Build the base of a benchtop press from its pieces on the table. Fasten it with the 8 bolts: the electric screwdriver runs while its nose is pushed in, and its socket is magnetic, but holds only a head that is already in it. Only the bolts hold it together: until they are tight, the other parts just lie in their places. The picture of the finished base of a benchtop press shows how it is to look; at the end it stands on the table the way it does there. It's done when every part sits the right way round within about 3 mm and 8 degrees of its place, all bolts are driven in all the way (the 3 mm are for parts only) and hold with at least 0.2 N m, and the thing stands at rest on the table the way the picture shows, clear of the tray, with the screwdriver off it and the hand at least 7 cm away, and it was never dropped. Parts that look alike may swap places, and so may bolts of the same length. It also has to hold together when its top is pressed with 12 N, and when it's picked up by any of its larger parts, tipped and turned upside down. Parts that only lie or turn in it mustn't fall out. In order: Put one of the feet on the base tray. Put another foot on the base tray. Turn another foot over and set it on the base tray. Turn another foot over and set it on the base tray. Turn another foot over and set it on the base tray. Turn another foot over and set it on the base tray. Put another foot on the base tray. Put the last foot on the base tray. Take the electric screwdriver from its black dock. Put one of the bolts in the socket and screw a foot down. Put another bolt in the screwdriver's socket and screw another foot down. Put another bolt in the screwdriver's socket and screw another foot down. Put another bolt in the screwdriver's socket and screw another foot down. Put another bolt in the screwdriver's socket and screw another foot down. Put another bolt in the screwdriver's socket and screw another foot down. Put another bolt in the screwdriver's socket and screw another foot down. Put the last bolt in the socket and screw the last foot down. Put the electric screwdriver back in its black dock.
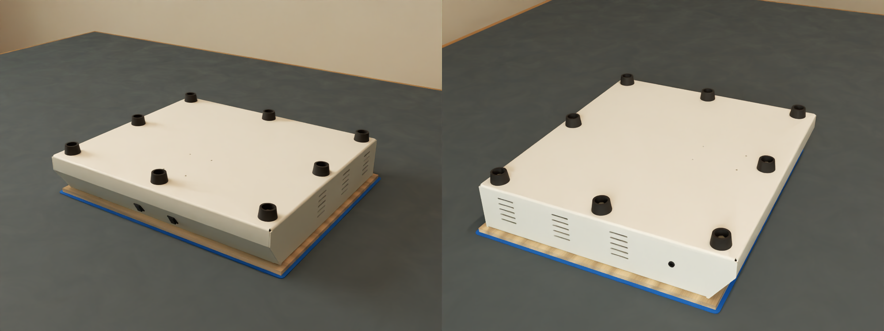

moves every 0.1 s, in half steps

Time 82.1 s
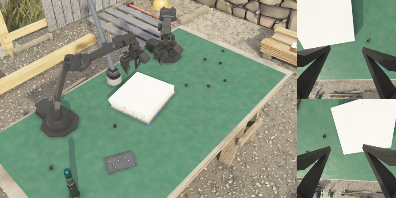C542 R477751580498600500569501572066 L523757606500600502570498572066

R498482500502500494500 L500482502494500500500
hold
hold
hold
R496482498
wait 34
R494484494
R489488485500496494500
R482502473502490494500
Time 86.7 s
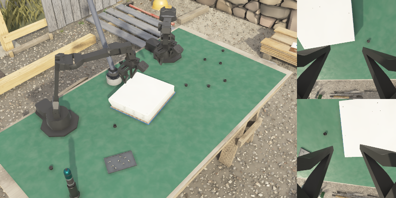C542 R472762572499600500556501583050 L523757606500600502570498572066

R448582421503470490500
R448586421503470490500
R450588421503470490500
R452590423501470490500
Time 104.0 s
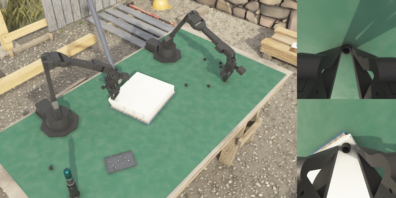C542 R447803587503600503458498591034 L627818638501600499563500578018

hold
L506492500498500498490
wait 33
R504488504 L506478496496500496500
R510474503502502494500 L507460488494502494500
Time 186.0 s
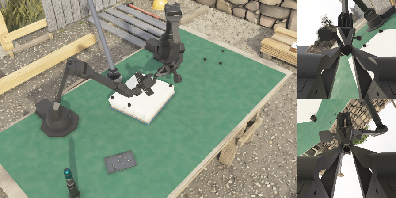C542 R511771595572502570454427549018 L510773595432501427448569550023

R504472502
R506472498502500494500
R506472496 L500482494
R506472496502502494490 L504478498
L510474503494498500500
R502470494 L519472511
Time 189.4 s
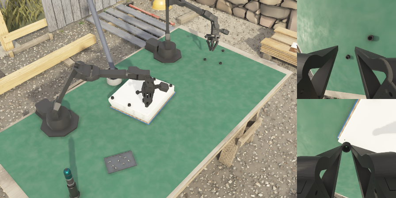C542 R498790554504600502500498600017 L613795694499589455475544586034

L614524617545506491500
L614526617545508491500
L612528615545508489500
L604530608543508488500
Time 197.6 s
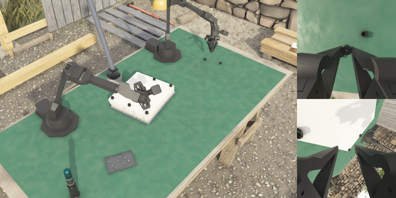C542 R497781568530557576467431564033 L610799695500589455473544586018

R508410579566528438500 L404456392460496502500
R512416579562536439500 L402458390460498502500
R517424581551540445500 L402458390460502504500
R521434579543542450500 L400460390460506506500
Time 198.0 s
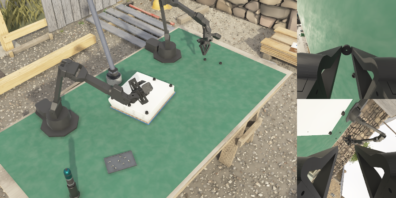C542 R499773580556519581454426549033 L595794678498578437470560575018

R530450568530540462500 L402460392462508506500
R535466552522532473500 L402460392461512508500
R532476536513522485500 L402460394463516510500
R527486522508514492500 L402460396463518514500
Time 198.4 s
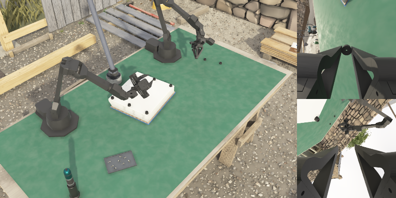C542 R504770589570502572452427549033 L579789662489564424471571564018

R517490513 L400464396467520518500
L398466396469524522500
L400462394471526524500
L402460392473528524500
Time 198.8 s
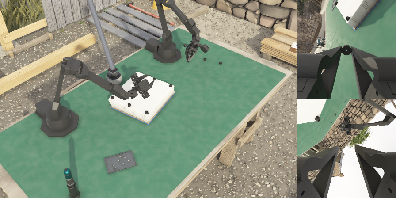C542 R505771590572502570454426549033 L563785646472549418469577556018

L402458392474528527500
L400456392474528527500
L398456394476526529500
L396458394478526531500
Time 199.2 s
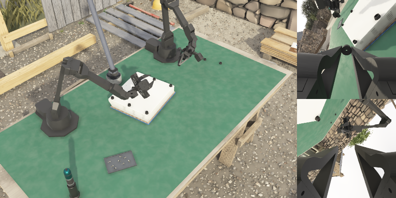C542 R505771590572502570454426549033 L546780630453534419465577553018

L398458394480524531500
L398458392480522531500
L400458394482518531500
L400460394482516529500
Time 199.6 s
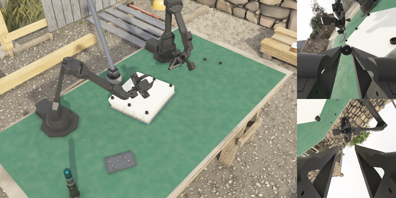C542 R505771590572502570454426549033 L530776615439518423457574552018

L402460398482514529500
L406460400482512527500
L415462411485508523500
L428468424489504517500
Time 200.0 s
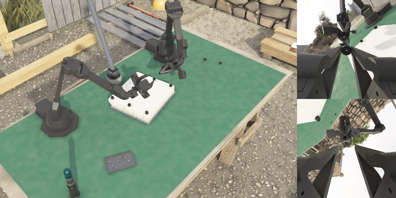C542 R505771590572502570454426549033 L515773600432505426450571550018

L447472443491502512500
L466478460492500508500
L481480475
hold
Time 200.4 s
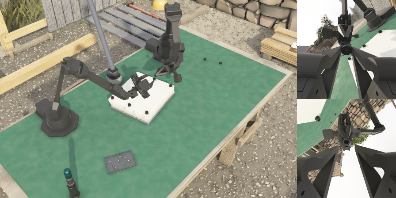C542 R505771590572502570454426549033 L510772595432501427447569550018

hold
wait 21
R506478506
R509478511
R515478519
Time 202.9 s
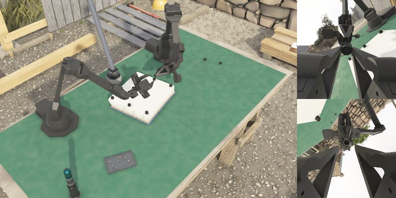C542 R506771590572502570454427550033 L510772595432501426447569550018

R520478527
R524478533
R526478534
R524476529
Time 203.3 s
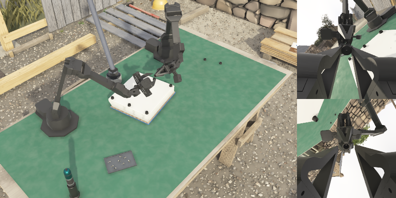C542 R509771594571502570453427550033 L510772595432501426447569550018

R523474523
R517474517 L496482494
hold
hold
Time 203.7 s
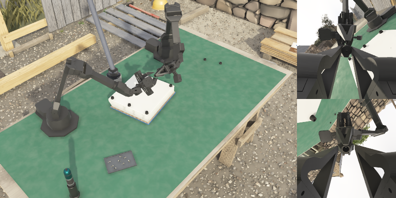C542 R510771596572502570453427550033 L510772595432501426447569550018

R506476506502500494478
hold
hold
hold
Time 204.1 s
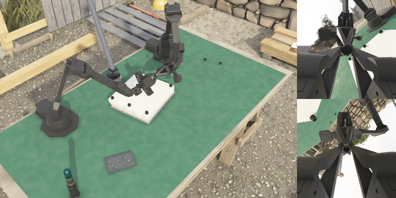C542 R511771596572502570454426550019 L510772595432501426447569549018

R504474508502498494500
hold
hold
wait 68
L496482496496502500516
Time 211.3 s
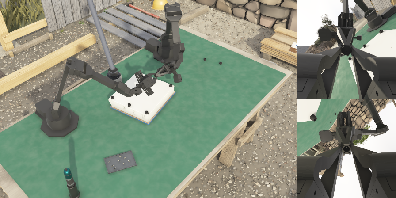C542 R511771595572502570454427550019 L510772595432501426447569549018

R502474508
R504474506502498494504
R506474500502500494490 L498480494494500500500
R506474494 L500478496
L506474500492498500500
R504472494 L514470509
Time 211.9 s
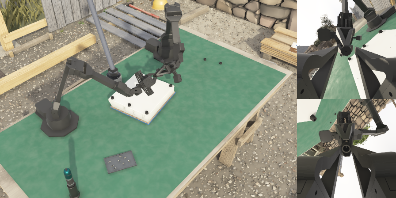C542 R511771596572502570454426550018 L510772595432501427448569550034

R498464492502502492500 L521470517
R493462490502500492500 L532472530492498498500
R485462485500498494500 L544474541494498494500
R473458482498490496500 L553482551497498488500
